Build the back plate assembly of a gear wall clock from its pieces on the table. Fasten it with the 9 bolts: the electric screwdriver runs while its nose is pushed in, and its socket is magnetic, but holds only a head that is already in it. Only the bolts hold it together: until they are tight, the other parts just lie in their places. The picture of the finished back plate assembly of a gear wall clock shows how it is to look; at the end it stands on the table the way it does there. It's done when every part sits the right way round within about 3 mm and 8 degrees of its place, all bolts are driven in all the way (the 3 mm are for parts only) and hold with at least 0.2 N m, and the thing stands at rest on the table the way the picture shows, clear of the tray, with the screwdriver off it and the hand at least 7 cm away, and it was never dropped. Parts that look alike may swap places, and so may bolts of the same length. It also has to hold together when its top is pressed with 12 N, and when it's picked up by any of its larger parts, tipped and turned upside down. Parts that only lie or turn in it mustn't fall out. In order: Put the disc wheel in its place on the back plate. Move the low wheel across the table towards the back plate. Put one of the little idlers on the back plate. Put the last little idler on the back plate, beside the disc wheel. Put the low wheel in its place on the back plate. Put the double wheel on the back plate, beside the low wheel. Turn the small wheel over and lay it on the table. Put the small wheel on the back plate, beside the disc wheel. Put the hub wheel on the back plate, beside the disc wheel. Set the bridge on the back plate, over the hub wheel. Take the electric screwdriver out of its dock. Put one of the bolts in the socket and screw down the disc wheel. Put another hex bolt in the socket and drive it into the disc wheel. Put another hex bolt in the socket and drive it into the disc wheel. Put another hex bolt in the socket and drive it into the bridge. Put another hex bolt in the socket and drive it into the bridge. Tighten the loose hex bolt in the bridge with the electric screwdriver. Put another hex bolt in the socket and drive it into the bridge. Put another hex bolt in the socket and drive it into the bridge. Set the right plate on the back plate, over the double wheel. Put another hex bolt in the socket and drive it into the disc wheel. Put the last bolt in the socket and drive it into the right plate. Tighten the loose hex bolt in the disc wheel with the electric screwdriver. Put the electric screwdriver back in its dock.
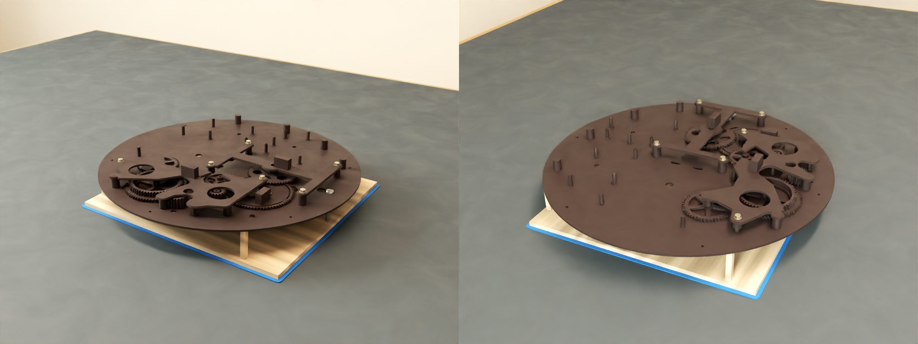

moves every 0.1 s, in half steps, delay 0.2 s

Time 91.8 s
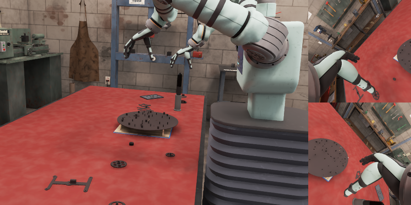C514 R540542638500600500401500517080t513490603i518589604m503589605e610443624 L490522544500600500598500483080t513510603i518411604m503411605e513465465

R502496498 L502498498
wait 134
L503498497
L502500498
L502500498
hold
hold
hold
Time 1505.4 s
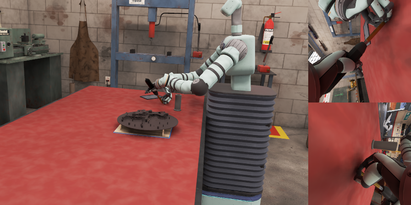C514 R521617734438575478545511411000t515535589i516545590m506537552e593576807 L495598719426566512501519402000t519441596i516439605m504468602e566566630

hold
hold
Rt501506497i502494497
Rt500501500i500499500 L502498502t502488491
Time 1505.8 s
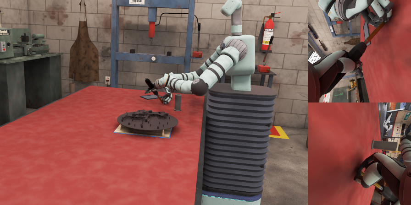C514 R521617734438575478545511411000t515535589i516545590m506537552e593576807 L495598719426566512501519402000t519441596i516439605m504468602e566566630

Rt500499500i500501500 L502498500
R498500500t499498499i499502500 L502496500
Rt499497500i499503500 L502496500
L502496500
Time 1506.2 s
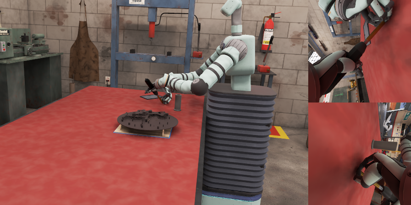C514 R521618734438575478545511411000t516534589i517546590m506537552e593576807 L495597719426566512501519402000t519441596i516439605m504468602e565566630

Ri499503501 L498492498
Ri499503502 L495486495
L491480491
L486476490
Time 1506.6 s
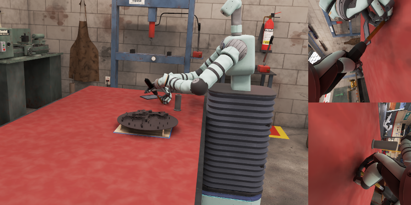C514 R520618734438575478545511411000t515532590i516548590m506537552e593576807 L494596718426566512501519402000t520441596i516439605m504468602e565565629

Ri499502501 L486474490
L488476490
L490480489
L491482491m500501500
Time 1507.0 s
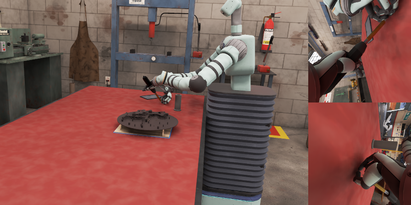C514 R520618734438575478545511411000t515532590i515549591m506537552e593576807 L490592715425566511501518402000t520441596i516439605m504468602e562560627

L493488493i500514496
hold
Ri499500501
Ri500500501
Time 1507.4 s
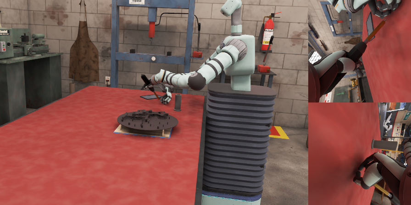C514 R521617734438575478545511411000t515532590i515549591m506537552e593576807 L488590714425565511501518402000t520441596i516439604m504468603e561558626

Li500513497
hold
Ri500501500
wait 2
Lt502488492
hold
Lt502488491
Ri499500500 Lt502486490
hold
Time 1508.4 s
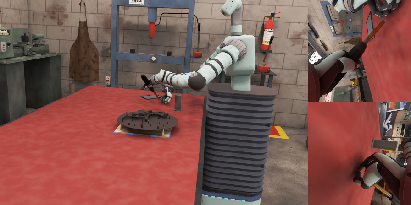C514 R520618734438575478545511411000t515532590i515549590m506537552e593576807 L488590714425565511501518402000t520442597i516440604m504468603e561558626

hold
Ri500499500
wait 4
Lt502486489
hold
Li501512497
Lt502487491
hold
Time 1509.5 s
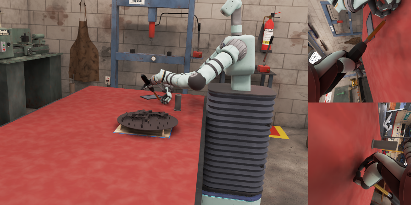C514 R521618734438575478545511411000t515532590i515548590m506537552e593576807 L488590714425565511501518402000t520441596i516439605m504468603e561558626

Ri499500500
Lt502487490
Lt502486490
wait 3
Ri500500499
hold
hold
Ri500500501
L502492498
L494482491
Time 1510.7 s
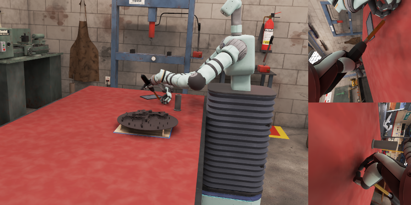C514 R520618734438575478545511411000t515532590i516548590m506537552e593576807 L488590714425566511501518402000t520442597i517440605m504468603e561558626

R502492500 L491472481498498500500
R500476500502502498500 L492462463494494501500
R499458504501506492500t500499500m500499503 L493454446492490503500t501486489
R494448513499514484500t500498501i500501501m500499506 L493450430489484506500
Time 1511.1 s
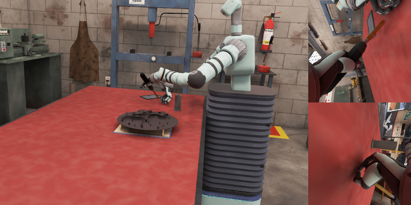C514 R520616734438576478545511411000t515532590i516548591m506537552e592575807 L486586709425565508503516401000t520442597i517440605m504468603e561554623

R486444525500522476500m500498506 L493450420483480509500
R473452545499526470500m500500505 L496448414481478509500
R460462563501530467500t500499500m500501504 L498450411483478509500t501488491
R455468572501532465500 L496458414481478509500
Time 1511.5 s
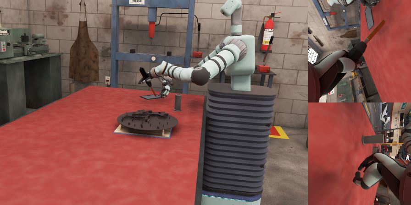C514 R517605740450585487532504405000t515530590i516549592m506536559e586568812 L485575691421560491516506401000t520441596i517439605m504468603e565547613

R453472570501530465500m500500502 L496466414481478509500
R454474568501528467500 L498476413482478511500
R458476564499528470500 L498482411482476511500
R461480559500526474500 L500480411481476509500
